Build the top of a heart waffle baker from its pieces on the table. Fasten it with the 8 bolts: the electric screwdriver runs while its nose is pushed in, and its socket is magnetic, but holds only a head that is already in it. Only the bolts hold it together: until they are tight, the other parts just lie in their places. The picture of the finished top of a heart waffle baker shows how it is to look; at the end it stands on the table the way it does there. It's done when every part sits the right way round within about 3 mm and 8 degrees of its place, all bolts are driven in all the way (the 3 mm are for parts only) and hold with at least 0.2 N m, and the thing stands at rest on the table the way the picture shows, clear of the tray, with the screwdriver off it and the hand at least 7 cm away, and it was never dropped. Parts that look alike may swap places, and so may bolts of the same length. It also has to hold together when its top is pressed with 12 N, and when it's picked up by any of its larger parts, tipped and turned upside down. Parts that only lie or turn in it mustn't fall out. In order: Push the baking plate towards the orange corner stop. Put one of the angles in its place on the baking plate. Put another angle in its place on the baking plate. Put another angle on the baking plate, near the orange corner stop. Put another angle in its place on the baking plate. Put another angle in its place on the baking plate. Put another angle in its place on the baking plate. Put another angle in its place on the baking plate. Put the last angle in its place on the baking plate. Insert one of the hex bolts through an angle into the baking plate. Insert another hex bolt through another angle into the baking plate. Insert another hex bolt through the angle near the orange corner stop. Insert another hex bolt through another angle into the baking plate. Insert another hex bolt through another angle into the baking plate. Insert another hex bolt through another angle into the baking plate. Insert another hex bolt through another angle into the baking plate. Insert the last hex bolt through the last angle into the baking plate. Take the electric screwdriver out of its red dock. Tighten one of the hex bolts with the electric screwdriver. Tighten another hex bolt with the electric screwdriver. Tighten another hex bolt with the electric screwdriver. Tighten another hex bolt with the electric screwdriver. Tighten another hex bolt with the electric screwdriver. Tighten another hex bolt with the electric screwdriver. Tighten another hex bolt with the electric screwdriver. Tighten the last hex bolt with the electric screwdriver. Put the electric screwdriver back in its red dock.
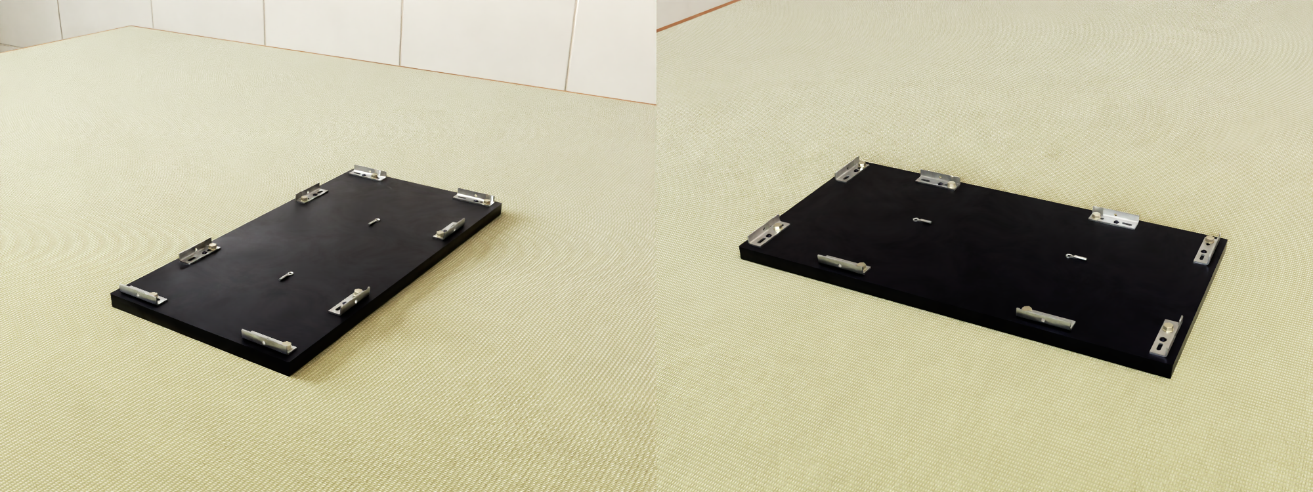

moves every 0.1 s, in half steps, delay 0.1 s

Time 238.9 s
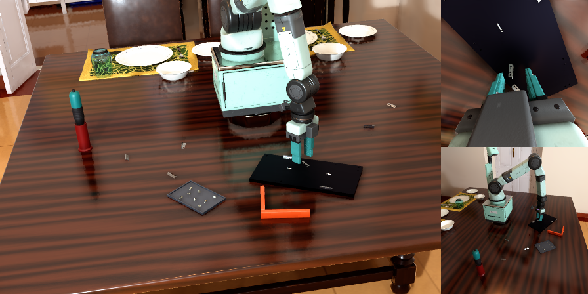C530 R548730629500600500416500446046e532594650

R504500501500596500500
R504500501500596500500
R503500503500594500500
R503500503500592500500
R503500503500594500500
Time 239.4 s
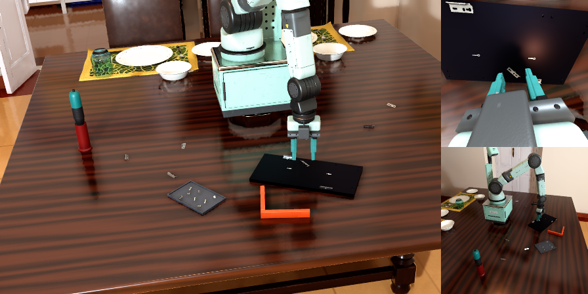C530 R549730630500600500405500530046e539594653

R504500501500592500500
R502500501500586500500
R502500501500574500500
R501502503500556500500
R502508501500534500500
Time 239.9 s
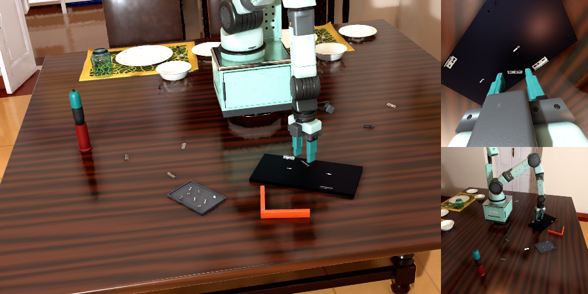C530 R549730630500600500448500586046e544594655

R502512501500518500500
R500510500
R500508500
hold
hold
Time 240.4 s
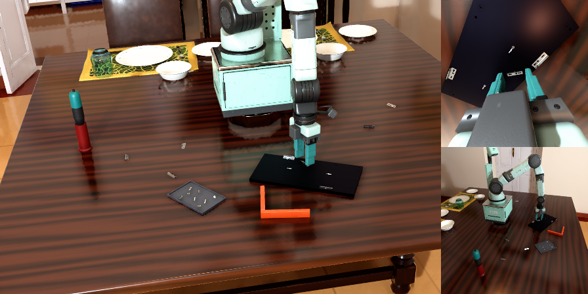C530 R549732630500600500456500590046e545596654

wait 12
R500502500
R500508500
R500512500
R500512500
R503510499
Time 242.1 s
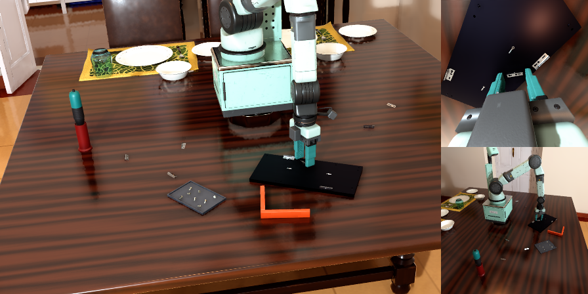C530 R549734631500600500455500589046e545597653

R503508499
R500504500
hold
hold
R500500500500500500482
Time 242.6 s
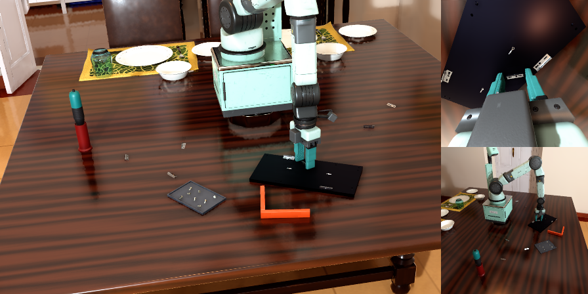C530 R550736630500600500455500589046e545598653

hold
hold
hold
hold
R500500500500500500492
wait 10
R500498500
R500490500
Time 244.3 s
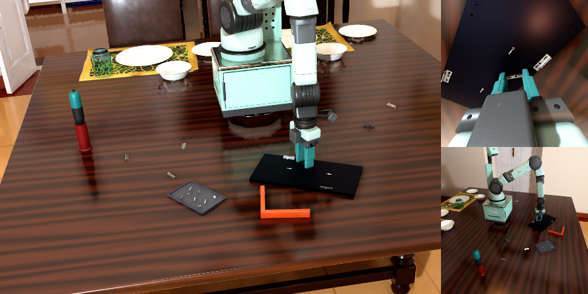C530 R550735630500600500455500589035e545598653

R498478499500498500500
R490466492500492500500
R479460483500482500500
R461472467500468500500
R446488452502454501500
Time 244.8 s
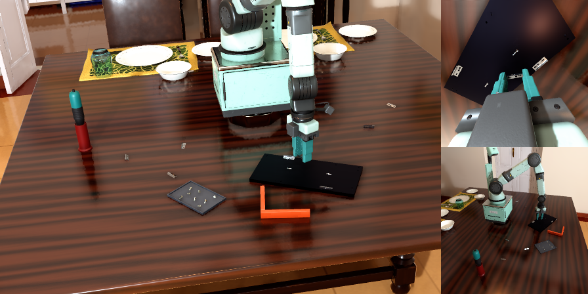C530 R545728627500600500444500583035e540592654

R433500441502442501500
R428504438500438500500e417516464
R433504443498444499500
R448504453498456499500
R464512471500470500500
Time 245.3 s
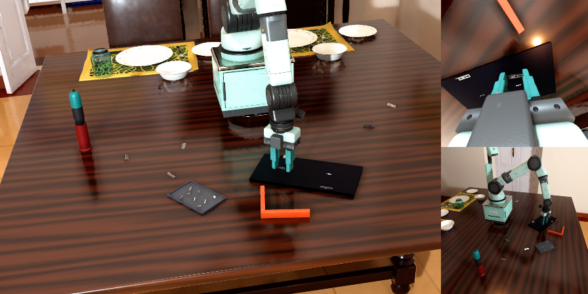C530 R528728612500600500411500545035e521596647

R478520485500482500500
R490518492
R500512496
hold
hold
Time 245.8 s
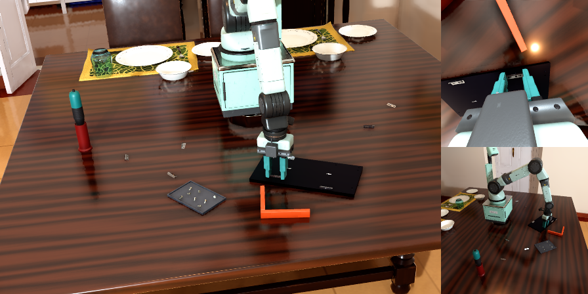C530 R526732609500600500407500538035e518600644

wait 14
R499502502
R499504502
R500508500
R500512500
R500514500
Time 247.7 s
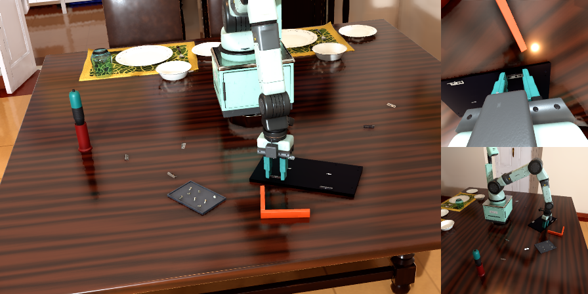C530 R526733609500600500408500538035e518601644

R500514500
R500508500
R500504500
hold
hold
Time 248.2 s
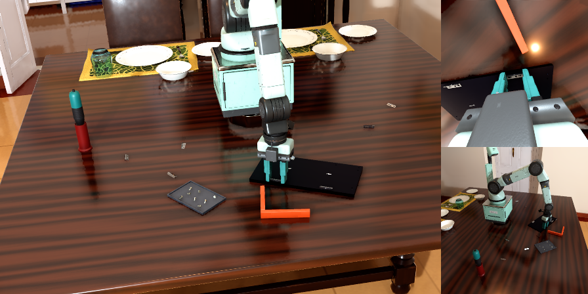C530 R526735609500600500408501538035e519602643

hold
R500502500
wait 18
R500502500500500500514
R500502500500500500509
hold
hold
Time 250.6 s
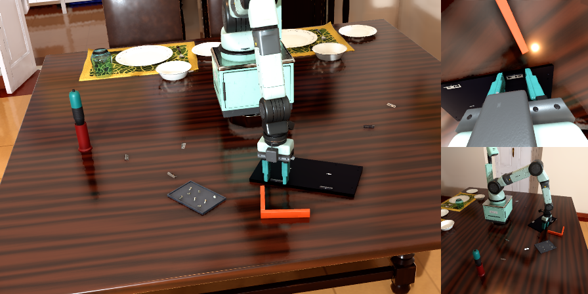C530 R526736609500600500408500538049e519603643

hold
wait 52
R500494500
R500486500
R493470501500500500505
R483452504500502500500
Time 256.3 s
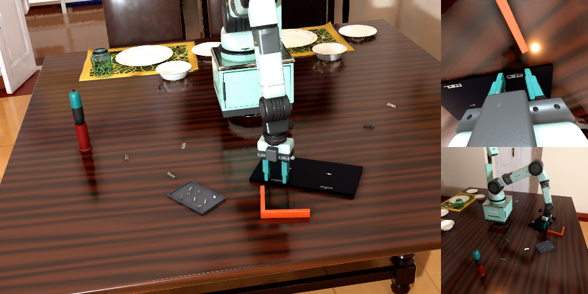C530 R526734609500600500408500538044e518600644

R464450509500506500500
R442466520499510502497
R420482526499514502500
R406492529499518502500
R397498532497520501500
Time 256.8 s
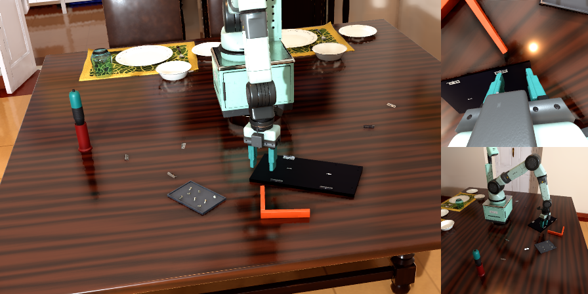C530 R511725614499600499411500546046e508591649

R393502535497518501500
R393502535499518502500
R395498531499518502500
R391498529497518501500
R390500531497518501500
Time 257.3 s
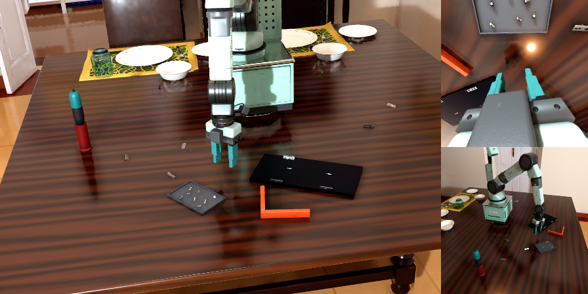C530 R483724622498600497420500560046e489590653

R391504534499518502500
R397510532499518502500
R402520529499518502500
R417530523499514502500
R441536517499510502500
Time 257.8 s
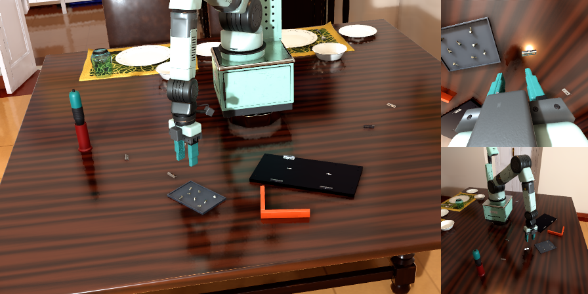C530 R456728630496600496431500573046e470594658

R463536511499506502500
R481530505499504502500
R493518501
R498508499
hold
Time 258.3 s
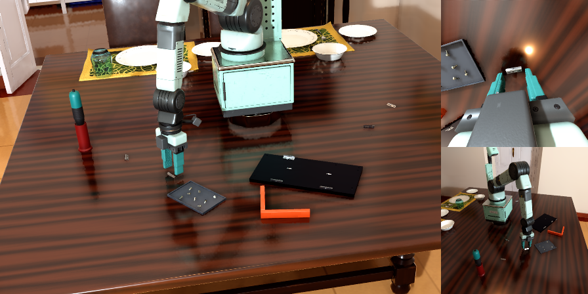C530 R448735632495600496434500575046e466599657

hold
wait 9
R502500501
R502502501500498500500
R502504501
R502508501
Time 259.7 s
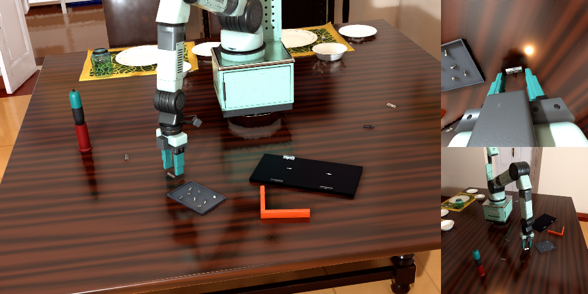C530 R449735632495600496434500575046e466599656

R502512501
R500512500
R500512500
R500508500
hold
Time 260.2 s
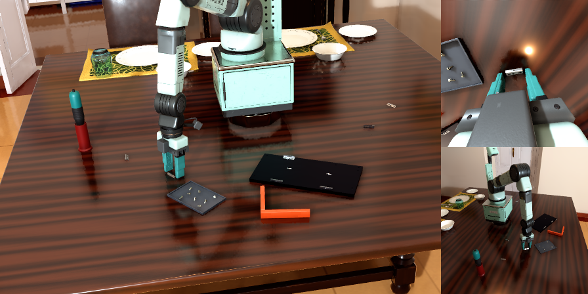C530 R449738632495600496434500575046e466602655

R500500500500500500482
hold
hold
hold
hold
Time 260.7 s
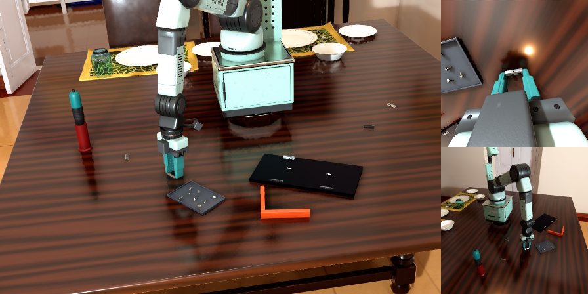C530 R449738632495600496434500575035e466602655

hold
R500500500500500500492
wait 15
R500494500
R500484500
R509462499500502500500
R520442499500504500500
R540442497500508500500
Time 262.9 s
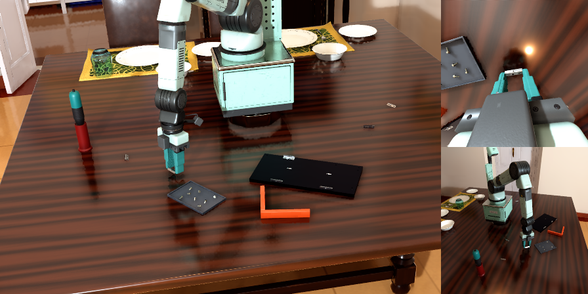C530 R451731632495600496435500576035e469595658

R562454495500514500500
R585474491501518498500
R602488487501522498500
R609496486500524500500
R610498484500524500500
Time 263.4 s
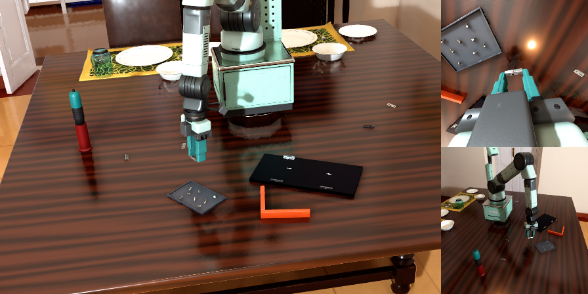C530 R474724630495600497449500586035e489588654

R610500484501524498500
R609502486502524494500
R610500488508524480500
R608496488514524460500e455508499
R607496487518522438500
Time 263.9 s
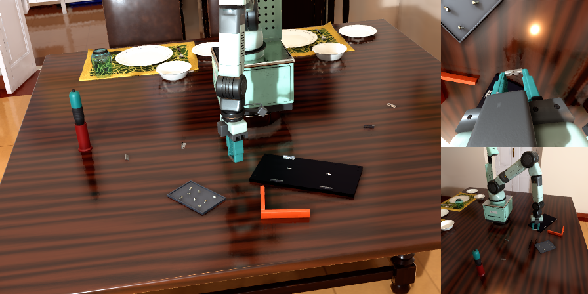C530 R503724626508600503469500595035e501588651

R602498487520522424500
R590502487518520412500
R574508487517518405500
R548512487512516406500
R526516489511512409500
